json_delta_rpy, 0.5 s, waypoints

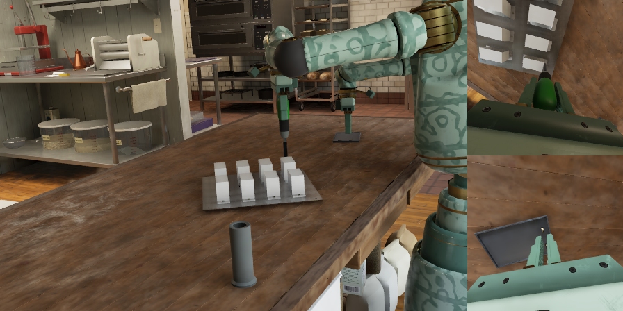R 473 -320 42, -4 14 -99, -29 95 14, 9. L 500 155 191, 0 0 -100, 57 -82 0, 34. Base. Camera -202 1546 476, 52 -82 -25, -85 -52 -7

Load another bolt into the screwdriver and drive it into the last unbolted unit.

{"right": {"grip": 0.09}, "left": {"position": {"x": 1.4, "y": -1.2, "z": -0.5}, "rotation": {"roll": -0.1, "pitch": 0.1, "yaw": 0.0}, "grip": 0.01}}
